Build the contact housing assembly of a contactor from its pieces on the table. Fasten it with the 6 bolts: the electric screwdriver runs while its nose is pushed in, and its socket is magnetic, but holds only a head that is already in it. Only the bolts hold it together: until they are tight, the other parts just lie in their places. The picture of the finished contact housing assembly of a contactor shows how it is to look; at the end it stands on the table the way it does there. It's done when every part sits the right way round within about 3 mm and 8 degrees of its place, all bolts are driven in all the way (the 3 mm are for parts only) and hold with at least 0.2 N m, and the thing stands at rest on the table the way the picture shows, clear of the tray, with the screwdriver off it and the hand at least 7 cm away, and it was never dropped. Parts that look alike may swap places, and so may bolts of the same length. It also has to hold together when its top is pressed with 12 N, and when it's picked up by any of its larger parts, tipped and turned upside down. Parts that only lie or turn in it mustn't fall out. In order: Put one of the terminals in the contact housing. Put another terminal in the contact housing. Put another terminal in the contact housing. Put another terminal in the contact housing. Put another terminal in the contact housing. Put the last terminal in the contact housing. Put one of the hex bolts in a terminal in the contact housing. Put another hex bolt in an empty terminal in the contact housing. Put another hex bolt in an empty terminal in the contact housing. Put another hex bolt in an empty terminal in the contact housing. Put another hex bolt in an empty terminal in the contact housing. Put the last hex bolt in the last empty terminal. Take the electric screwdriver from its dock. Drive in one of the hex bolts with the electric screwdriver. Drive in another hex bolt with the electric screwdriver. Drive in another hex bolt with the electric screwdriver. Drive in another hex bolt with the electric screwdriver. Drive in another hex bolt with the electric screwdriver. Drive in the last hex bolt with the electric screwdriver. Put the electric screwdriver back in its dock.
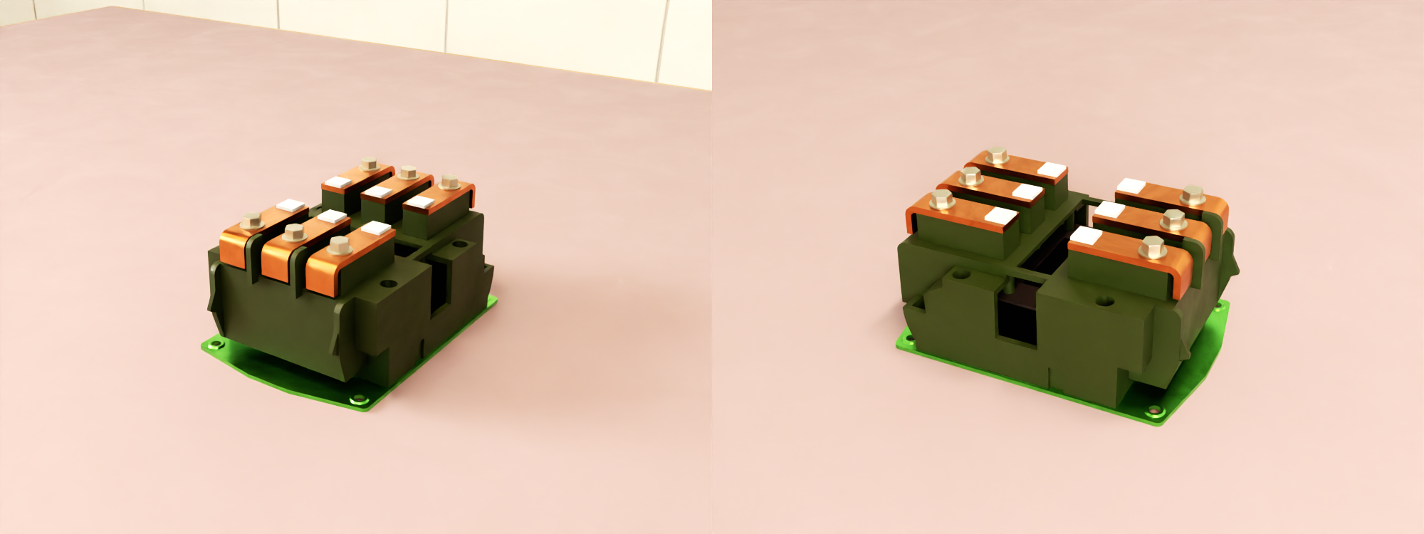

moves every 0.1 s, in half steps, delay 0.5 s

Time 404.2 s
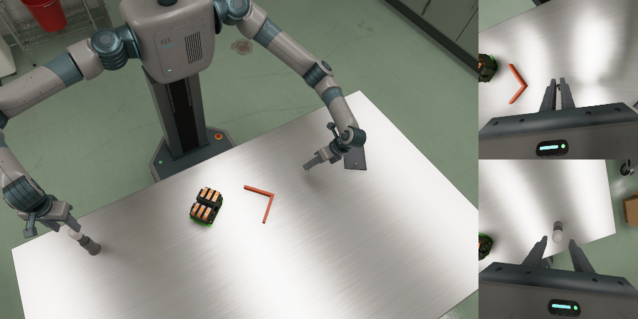C558 R361764347500600501400500502056e307699414 L565805429450586506571537559011e581750508

L373482465526478528500
L374482463526478528500
L376484464527480526500
L377484467527482526500e446526457
L377484467530482525500
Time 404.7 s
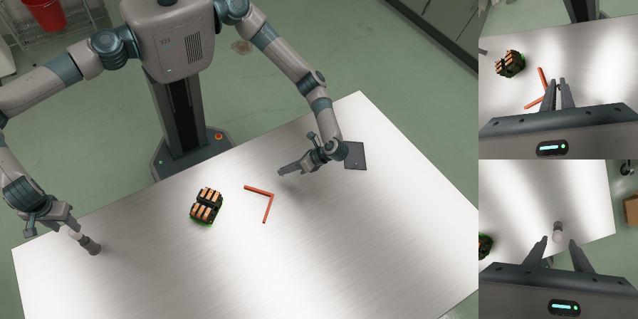C558 R361764347500600501400500502056e307699414 L537802421432572509550537578011e572757499

L378482465531482526500
L376482464531484526500
L376480464531486526500
L377480467530486525500
L378478470532486524500
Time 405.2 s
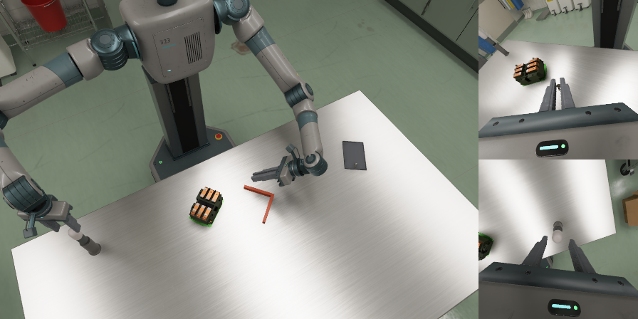C558 R361764347500600501400500502056e307699414 L509799412417555512531527591011e561764490

L392488473527488522500
L419508481521492516500
L452522492512494511500
L479520497
L495508502
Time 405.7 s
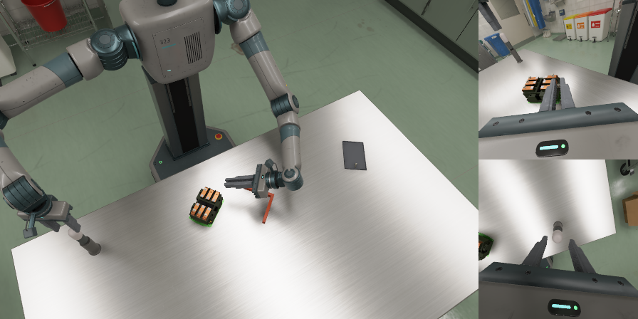C558 R361765347500600501400500502056e307699414 L482795404407535513517508598011e545770481

hold
hold
hold
hold
hold
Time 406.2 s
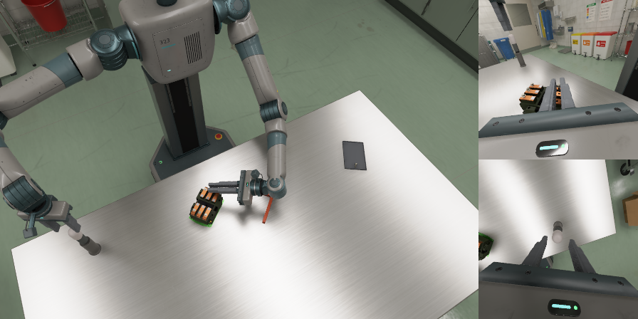C558 R361764347500600501400500502056e307699414 L470798401404525512512499599011e536773478

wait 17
L500500500
L500502500
L500502500
L502502501
L502502501
hold
L501500503
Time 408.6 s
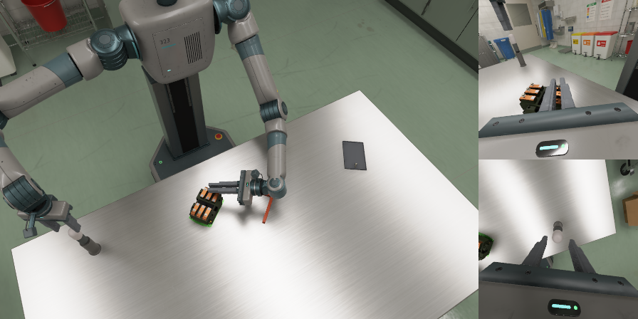C558 R361764347500600501400500502056e307699414 L471798401404526512512499599011e536773478

L501500503
hold
L501500503
L500500504
L498500504
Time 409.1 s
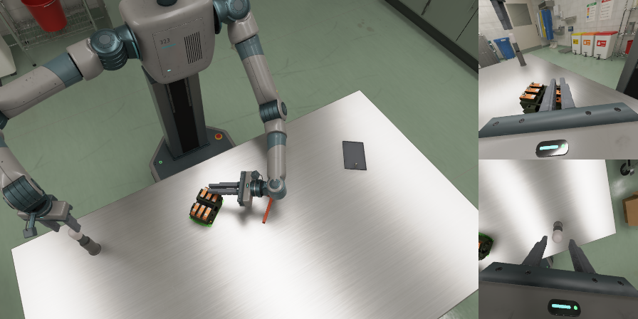C558 R361764347500600501400500502056e307699414 L471799401404526512512499599011e536773478

L499500502
hold
L502498501
L504500502
L503500504
hold
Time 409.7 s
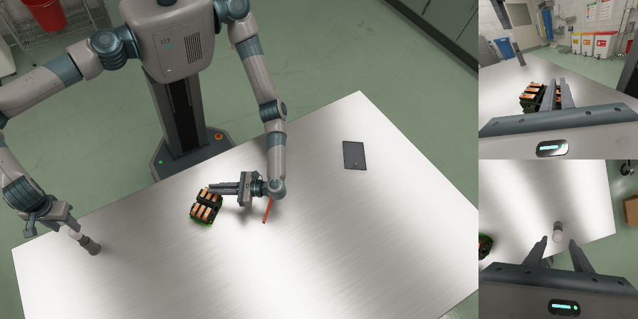C558 R361764347500600501400500502056e307699414 L470799401404526512512499599011e536773478

hold
L500500504
hold
L498500504
L499498502
L500500500
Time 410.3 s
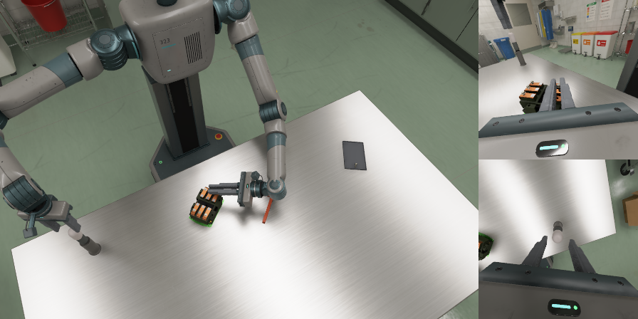C558 R361764347500600501400500502056e307699414 L471800401404526512512499599011e536773478

L502500501
hold
hold
L500500504
hold
hold
